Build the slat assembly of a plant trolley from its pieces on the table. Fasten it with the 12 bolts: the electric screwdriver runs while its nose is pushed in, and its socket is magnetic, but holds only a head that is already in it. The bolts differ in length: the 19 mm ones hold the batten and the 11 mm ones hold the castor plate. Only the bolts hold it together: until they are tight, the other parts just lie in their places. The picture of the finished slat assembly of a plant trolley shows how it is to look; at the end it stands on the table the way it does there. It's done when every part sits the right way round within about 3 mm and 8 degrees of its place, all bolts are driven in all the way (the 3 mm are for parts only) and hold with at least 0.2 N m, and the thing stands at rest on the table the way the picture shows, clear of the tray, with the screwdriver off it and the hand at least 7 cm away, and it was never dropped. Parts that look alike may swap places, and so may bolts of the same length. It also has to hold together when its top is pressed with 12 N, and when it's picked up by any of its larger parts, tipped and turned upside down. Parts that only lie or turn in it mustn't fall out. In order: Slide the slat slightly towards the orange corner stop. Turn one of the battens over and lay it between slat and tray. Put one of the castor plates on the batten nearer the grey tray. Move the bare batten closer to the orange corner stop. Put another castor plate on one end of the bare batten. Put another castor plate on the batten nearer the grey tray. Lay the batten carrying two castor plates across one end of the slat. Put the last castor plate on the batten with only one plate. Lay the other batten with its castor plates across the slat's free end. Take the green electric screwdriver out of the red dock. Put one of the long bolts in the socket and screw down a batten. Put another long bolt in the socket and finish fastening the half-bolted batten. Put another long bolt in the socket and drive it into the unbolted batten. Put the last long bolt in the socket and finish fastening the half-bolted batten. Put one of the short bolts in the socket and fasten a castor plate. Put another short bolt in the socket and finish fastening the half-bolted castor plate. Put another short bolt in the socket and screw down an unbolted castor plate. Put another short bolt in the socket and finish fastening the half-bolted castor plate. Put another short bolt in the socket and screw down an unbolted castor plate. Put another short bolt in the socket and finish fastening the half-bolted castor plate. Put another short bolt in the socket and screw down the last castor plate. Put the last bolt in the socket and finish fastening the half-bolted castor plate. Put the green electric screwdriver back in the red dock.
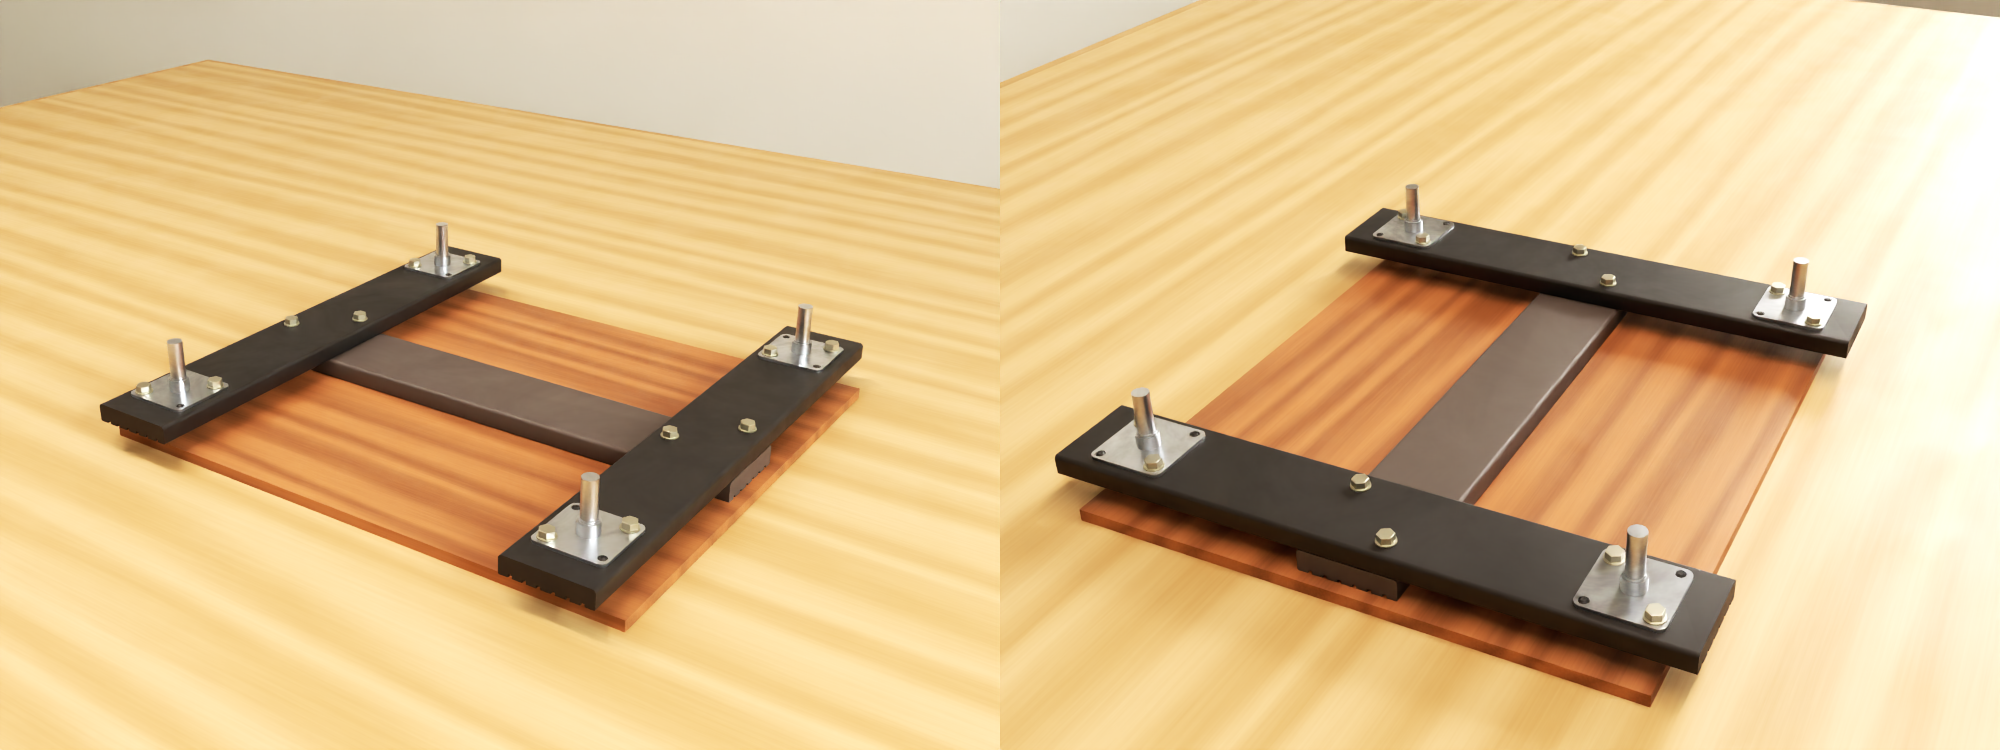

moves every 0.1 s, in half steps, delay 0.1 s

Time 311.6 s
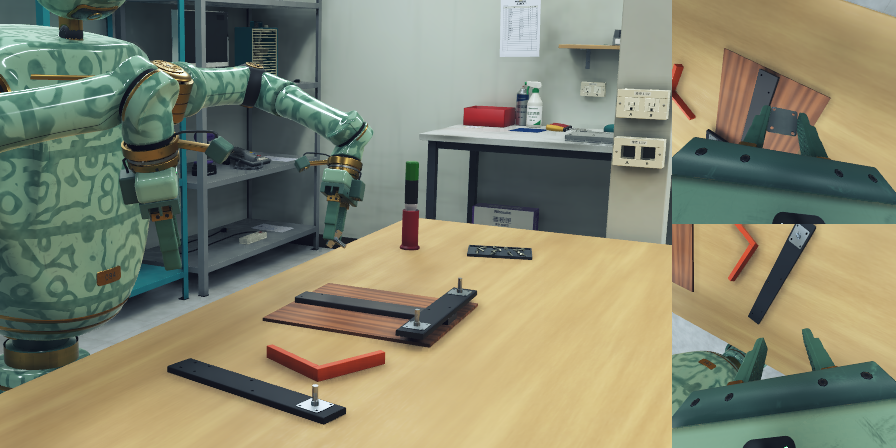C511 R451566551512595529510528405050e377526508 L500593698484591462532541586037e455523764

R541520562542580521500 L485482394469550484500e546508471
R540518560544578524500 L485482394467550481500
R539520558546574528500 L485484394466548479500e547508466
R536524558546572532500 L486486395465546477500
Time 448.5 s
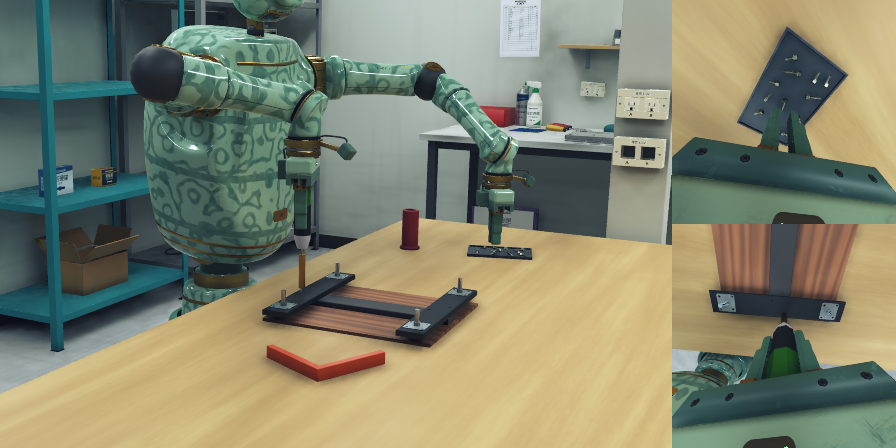C511 R487582680500600500489500401030e429512638 L595613792500600500516500401012e558523844

hold
hold
R497506499
hold
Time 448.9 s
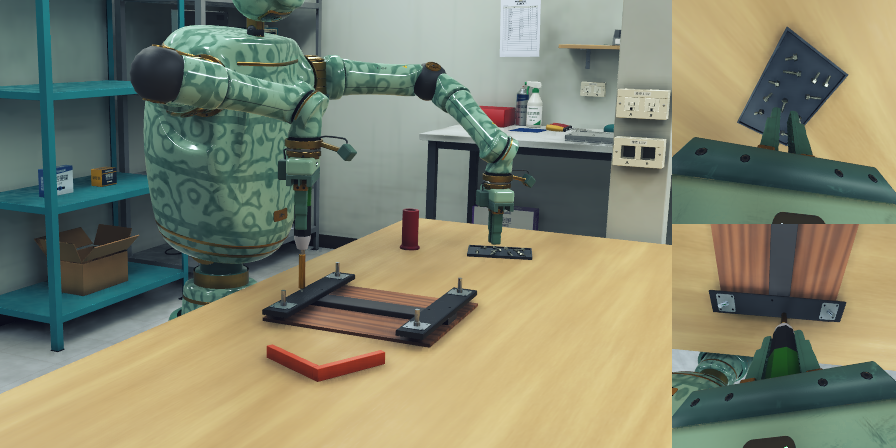C511 R487582679500600500489500401030e429512638 L595613792500600500516500401012e558523844

hold
R499506498
hold
hold
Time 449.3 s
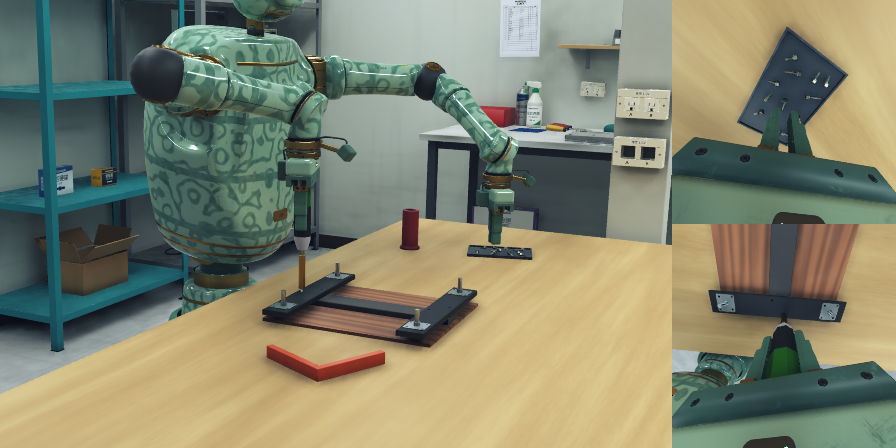C511 R487583679500600500489500401030e429512638 L595613792500600500516500401012e558523844

R497506499
hold
hold
R499506498
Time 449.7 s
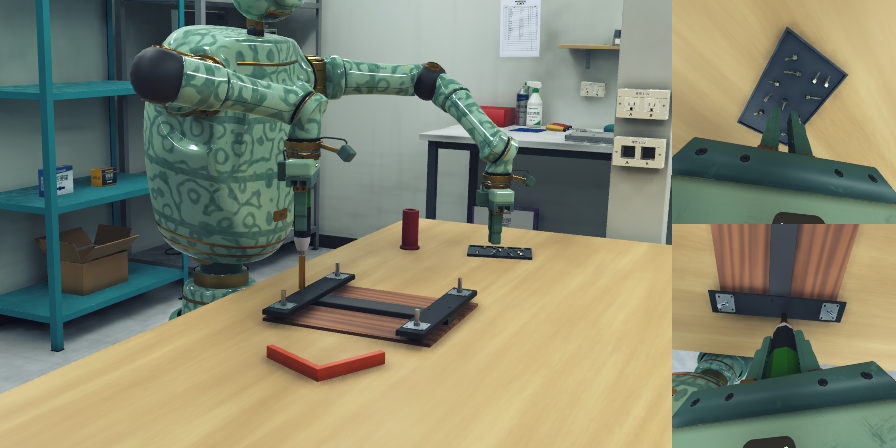C511 R487583679500600500489500401030e429512638 L595613792500600500516500401012e558523844

hold
hold
R497506499
hold
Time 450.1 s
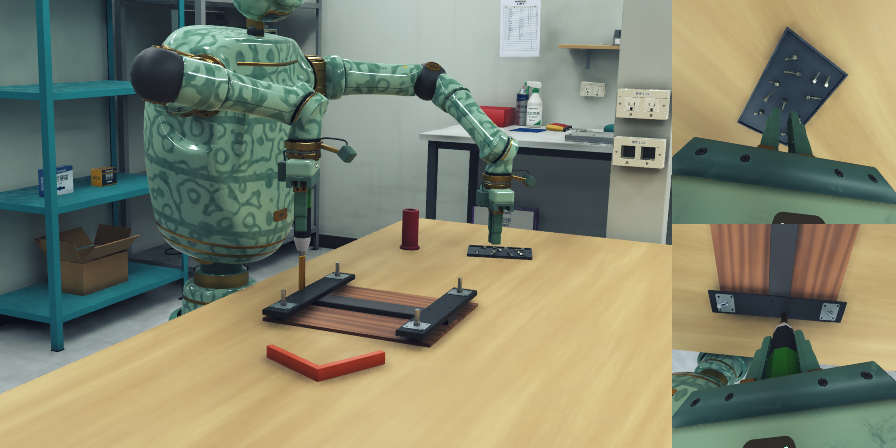C511 R487583679500600500489500401030e429512638 L595613792500600500516500401012e558523844

hold
R499508498
hold
hold
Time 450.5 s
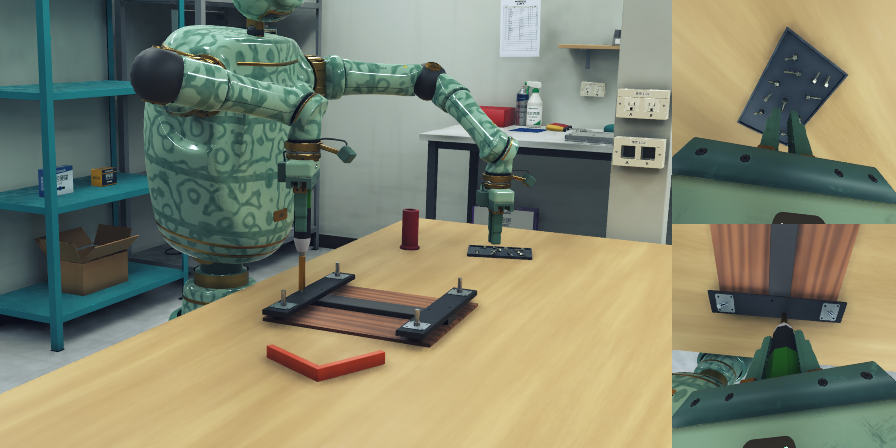C511 R487584679500600500489500401030e429513638 L595613792500600500516500401012e558523844

hold
hold
hold
R497506499
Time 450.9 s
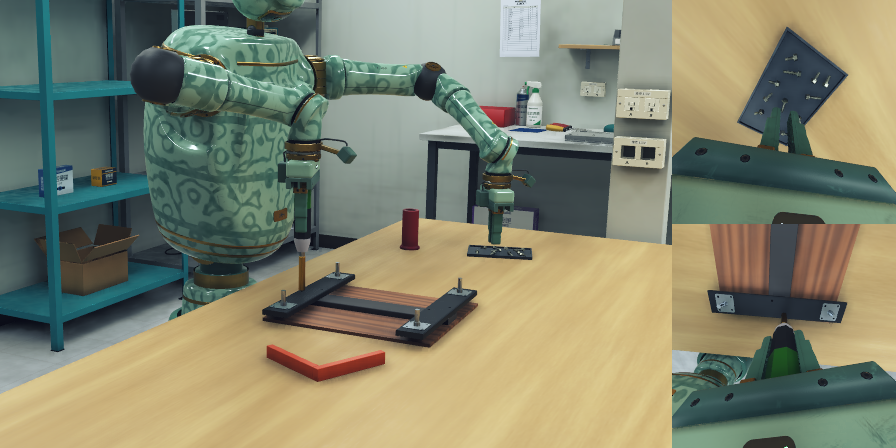C511 R487584679500600500489500401030e430513638 L595613792500600500516500401012e558523844

hold
R497508499
hold
hold
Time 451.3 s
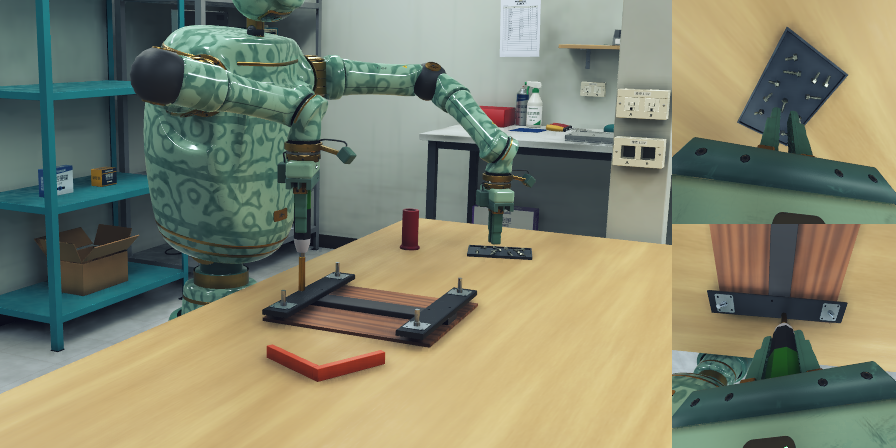C511 R487584679500600500489500401030e430513638 L595613792500600500516500401012e558523844

hold
hold
R499506498
R499508498
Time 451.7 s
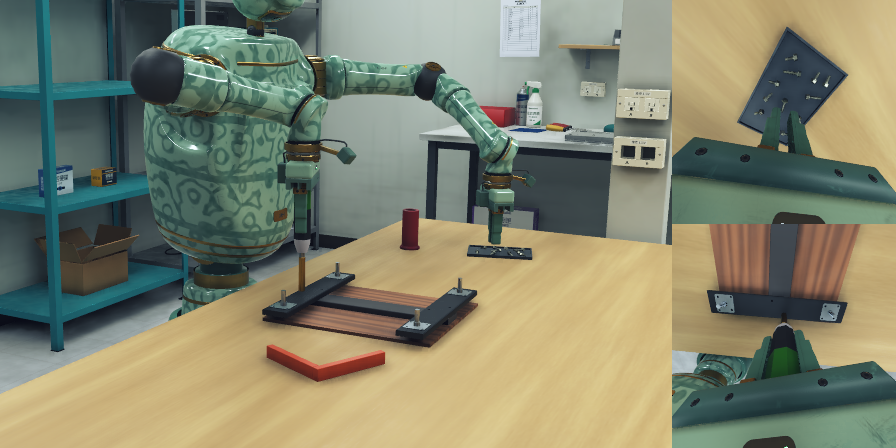C511 R487584679500600500489500401030e430513638 L595613792500600500516500401012e558523844

hold
hold
hold
hold
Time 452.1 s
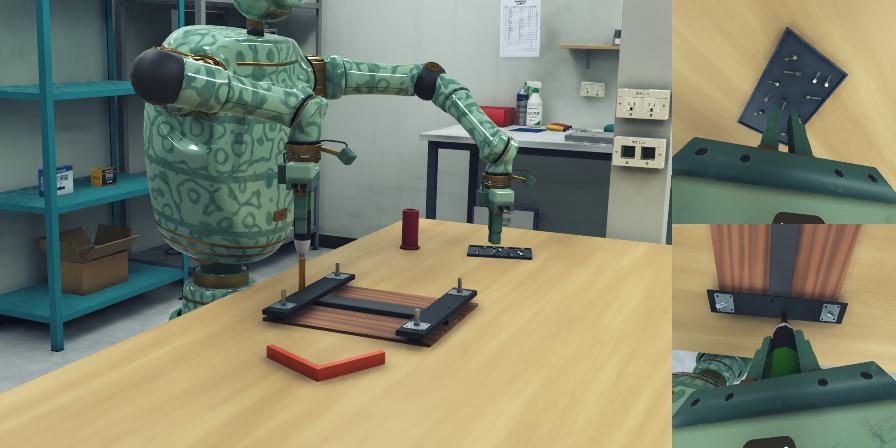C511 R487584679500600500490500400030e430513638 L594613792500600500516500401012e558523844

hold
hold
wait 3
Re486590497
hold
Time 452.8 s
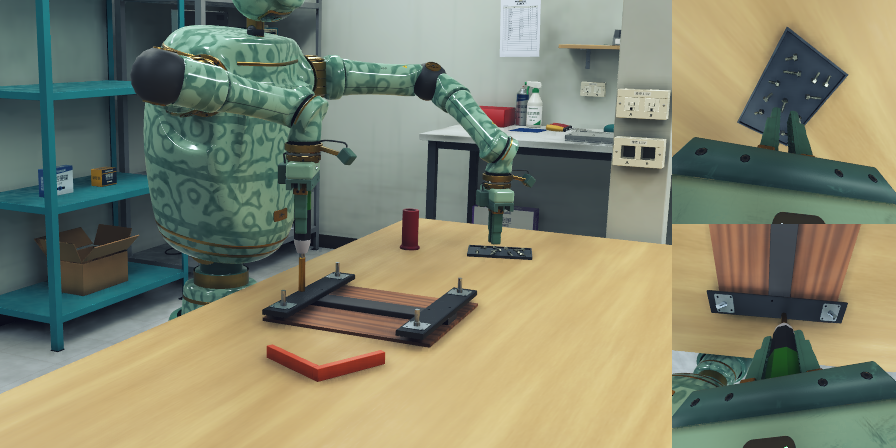C511 R487584679500600500489500401030e430513638 L595613792500600500516500401012e558523844

hold
R498504497
R501496497
R501488497
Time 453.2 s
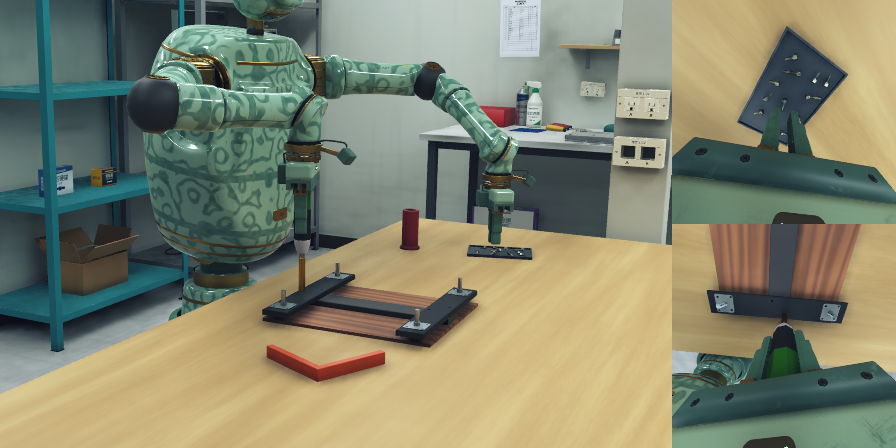C511 R487584679500600500489500401030e428524637 L594613792500600500516500401012e558523844

R501486497
R499488498
hold
hold
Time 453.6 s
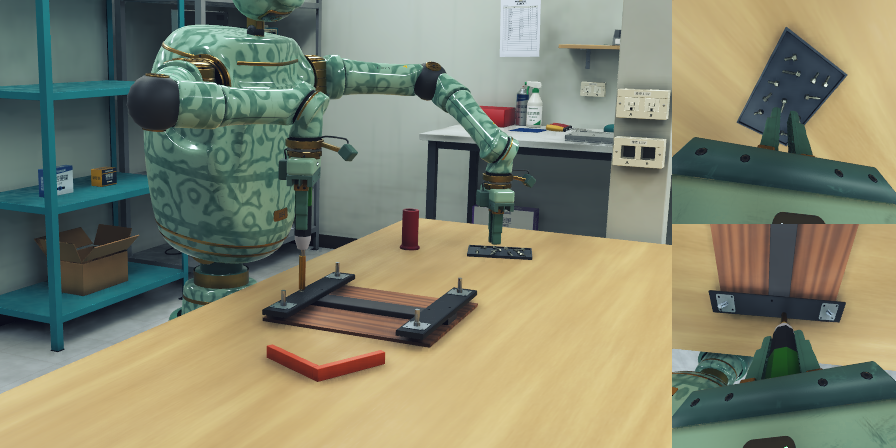C511 R487582679499600500489500401030e428523637 L595613792500600500516500401012e558523844

hold
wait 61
L499504503500504500500
L500508504499506498500
L500510504
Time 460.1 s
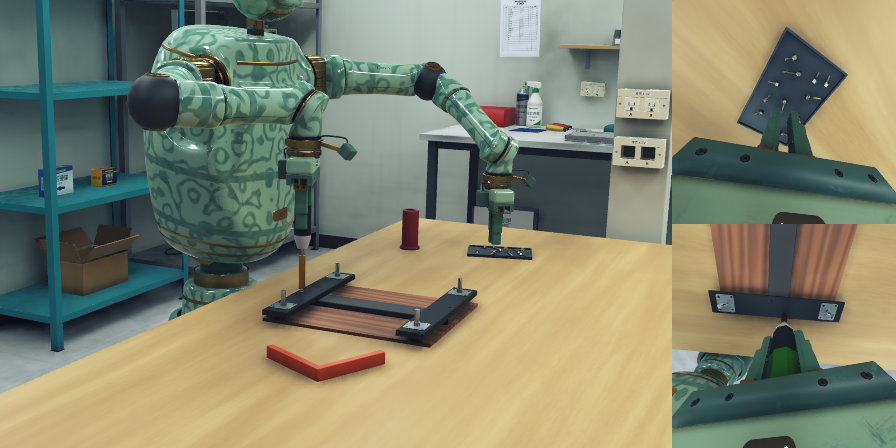C511 R487582679499600500489500401030e428523637 L595614792500600500514500401012e558523844

L499510503
L500512500
L500512500
L500510500
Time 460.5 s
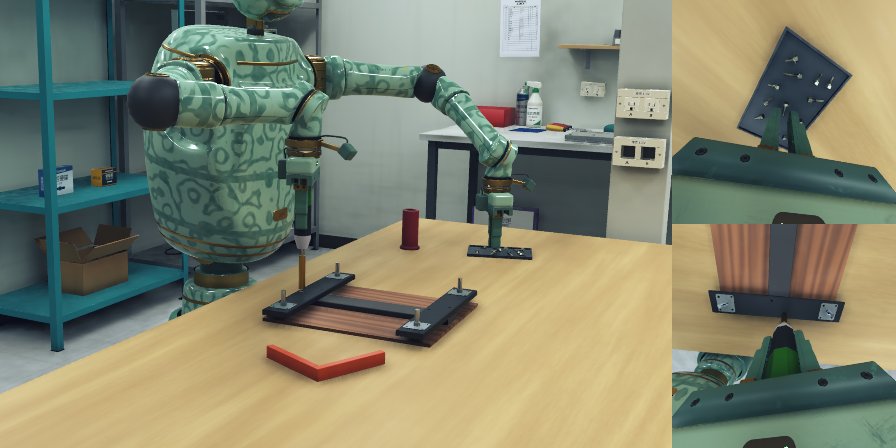C511 R487582679499600500489500401030e428523637 L595616793501600500513500401012e558525844

L500508500
L498508501
L498506501
hold
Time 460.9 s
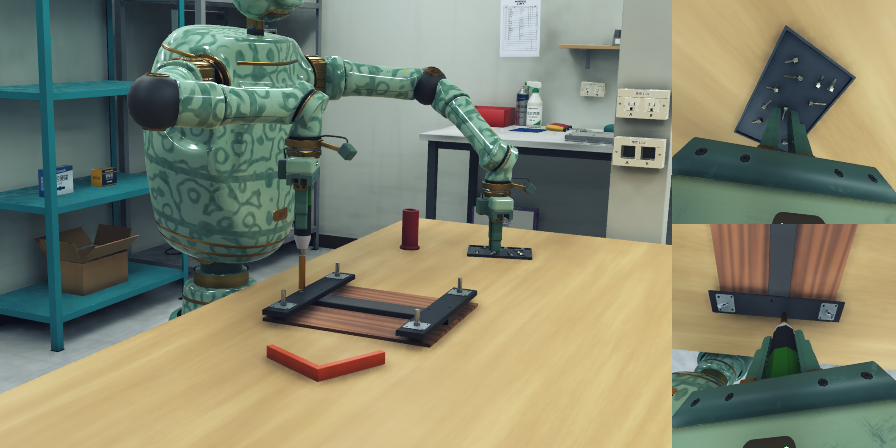C511 R487582679499600500489500401030e428523637 L595618793501600500513500401012e558526843

L500500500500502500500
L500500500500502500496
hold
L500498500500500500497
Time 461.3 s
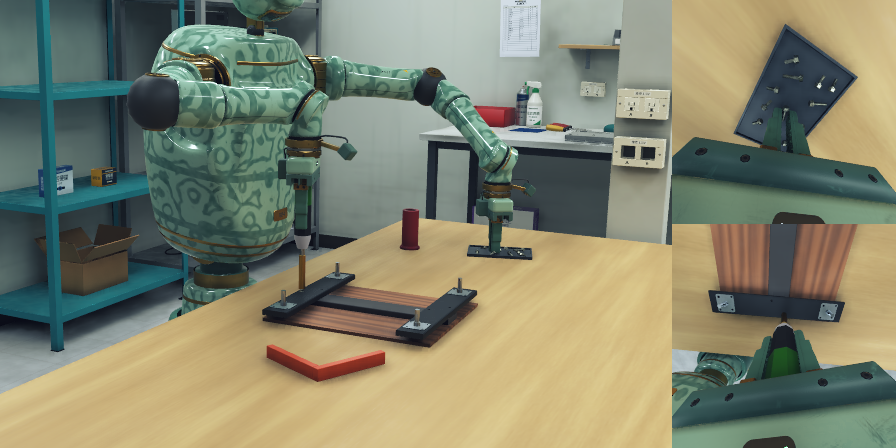C511 R487582679499600500489500401030e428523637 L595619793501600500512500401006e558526843

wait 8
L498500501
hold
hold
hold
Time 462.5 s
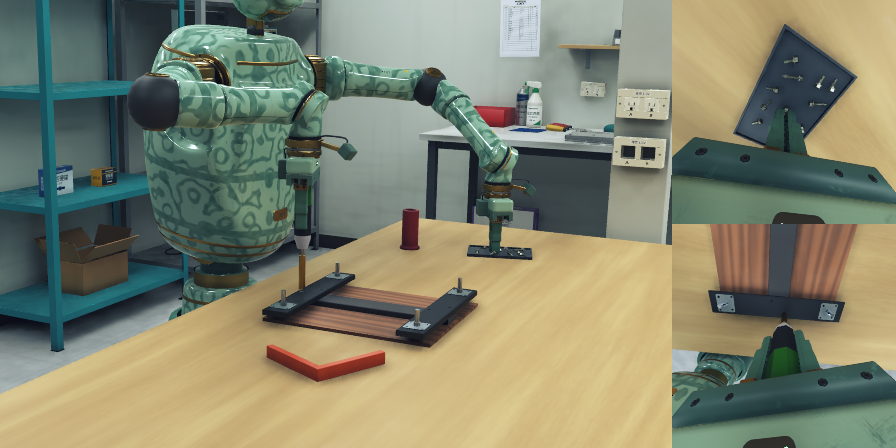C511 R487582679499600500489500401030e428523637 L595619793501600500512500401003e558526843

R500490500 L498496501
R498482501 L497490499
R498466501 L497482495497500499500
R501452502 L493476488495504496500
R509442504 L486472474489510490500
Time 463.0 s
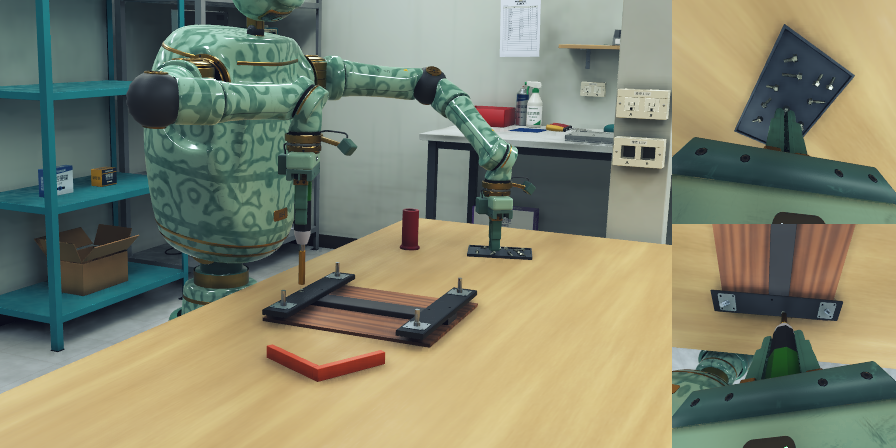C511 R487579679500600500489500401030e428522637 L595617792501600499512499401003e558525844

R518440510 L478470457483516485500
R536446520 L469474439476522477500
R555458531 L461482423472526470500
R575470540 L456486412470530467500e496506509
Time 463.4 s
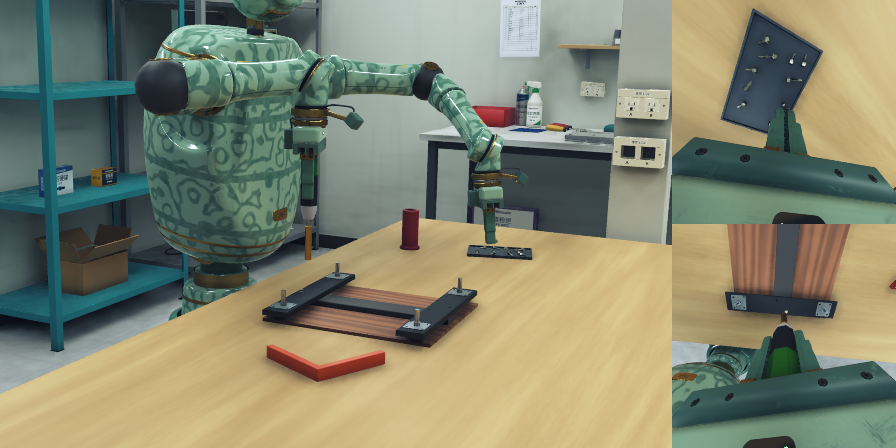C511 R491567681500600500489500401030e433516637 L590612784511599488501488401003e556523848

R585478546 L452486409469530463500
R591480547 L451486410470530460500
R589480548 L450486409472528459500
R589482548 L450486409473526458500
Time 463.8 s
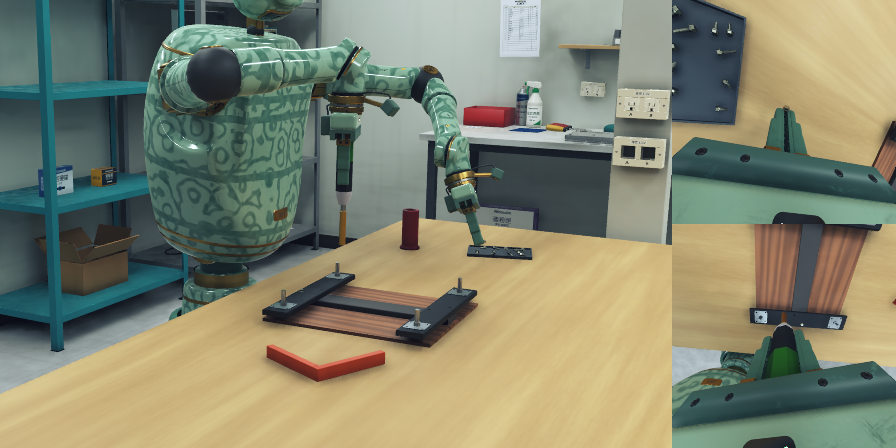C511 R506563688499600500489500401030e454511642 L582609768528590467478473406003e556526849

R592484549 L449484407473526453500
R592484549 L450482409475524452500
R592480549 L450480409476522451500
R594480547 L450480409477518448500
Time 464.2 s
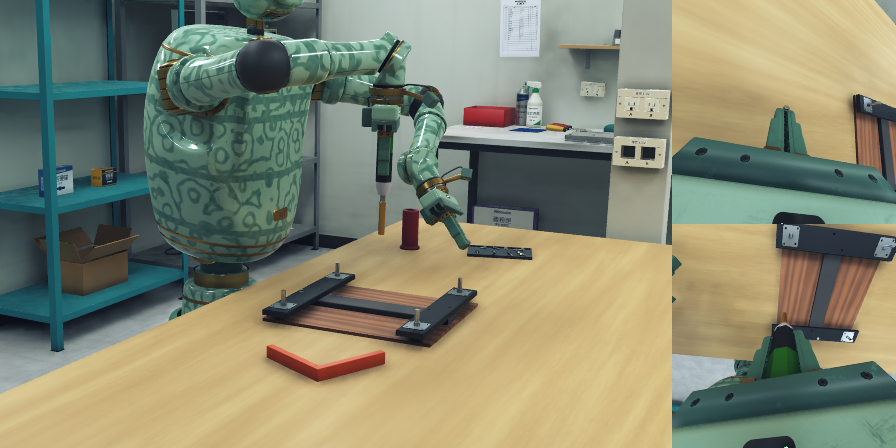C511 R527559700498600500489500401030e473508652 L570606747546568443449468420003e556539843

R593482546 L449480412479516447500e488574432
R583488542 L446480411480514446500
R566498534 L447480413482512445500
R542508521500498496500 L450480420482508450500
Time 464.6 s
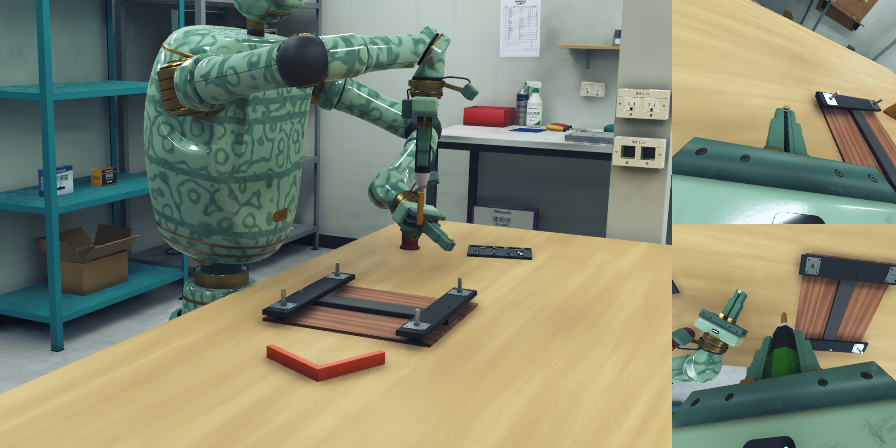C511 R544556708498600500489500401030e488507666 L561602731557543430431478431003e553554830

R521518511 L453484433486506455500
R508518505 L464488450489504464500
R503514501 L476494466492504476500e483516458
R500506500 L487496482495502489500
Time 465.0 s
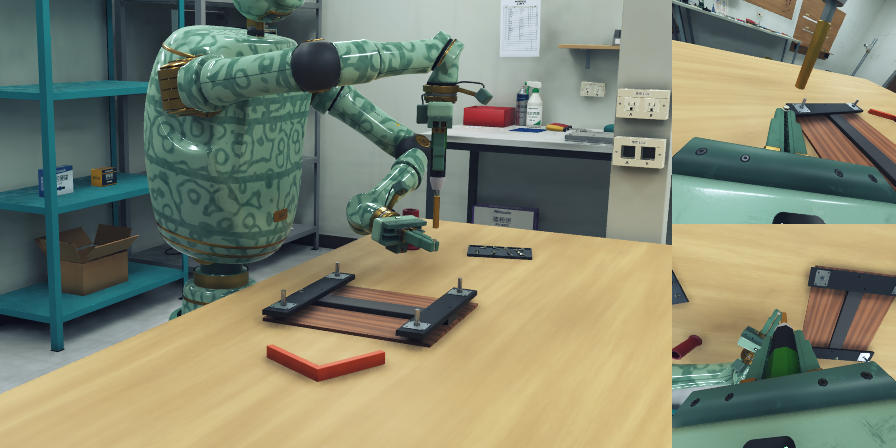C511 R552560712500600500490500401030e492509671 L551599714562512423423497437003e547565816

hold
hold
hold
L500500500
hold
